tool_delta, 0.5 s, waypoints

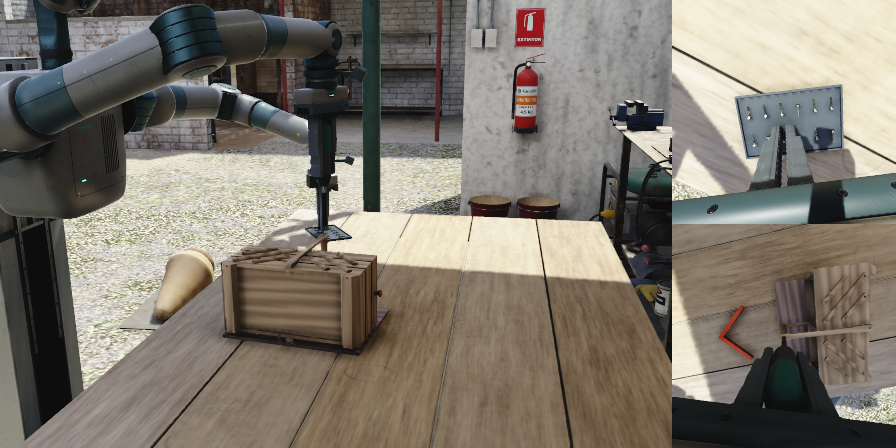R -31 265 1395, 0 100 0, -55 0 -83, 32. L -47 546 1970, 0 100 0, 39 1 -92, 7. Base. Camera 1329, 0 26 96, 100 2 0

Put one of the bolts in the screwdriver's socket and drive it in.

R497500504500500501490 L501500509500500500501 B500500500
